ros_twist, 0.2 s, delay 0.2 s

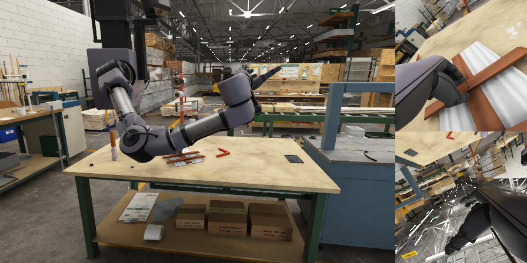R 581 -348 1380, 84 38 40, -29 92 -27, 96, tips 15 -12 123, 26 105 124, 5 106 125, -16 106 122, -40 102 103. L 254 483 789, 4 3 -100, 35 -93 -1, 23, tips 15 -29 124, 22 -66 125, 5 -66 125, -12 -43 56, -28 -40 51. Base. Camera 318 -1092 1384, 5 97 -26, 100 -5 0

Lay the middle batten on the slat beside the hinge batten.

right_twist: {linear: {x: 0.000, y: 0.000, z: 0.000}, angular: {x: 0.00, y: 0.00, z: 0.00}}
right_gripper: {position: 0.096}
right_thumb: {thumb_x: 0.000, thumb_y: 0.000, thumb_z: 0.000}
right_index: {index_x: 0.000, index_y: 0.000, index_z: 0.000}
right_middle: {middle_x: 0.000, middle_y: 0.000, middle_z: 0.000}
right_ring: {ring_x: 0.000, ring_y: 0.000, ring_z: 0.000}
right_little: {little_x: 0.000, little_y: 0.000, little_z: 0.000}
left_twist: {linear: {x: 0.000, y: 0.000, z: 0.000}, angular: {x: 0.00, y: 0.00, z: 0.00}}
left_gripper: {position: 0.041}
left_thumb: {thumb_x: 0.000, thumb_y: 0.023, thumb_z: -0.001}
left_index: {index_x: 0.003, index_y: -0.008, index_z: 0.000}
left_middle: {middle_x: 0.000, middle_y: -0.006, middle_z: 0.000}
left_ring: {ring_x: 0.000, ring_y: 0.009, ring_z: 0.027}
left_little: {little_x: -0.001, little_y: 0.003, little_z: 0.010}
cmd_vel: {linear: {x: 0.000, y: 0.000}, angular: {z: 0.00}}
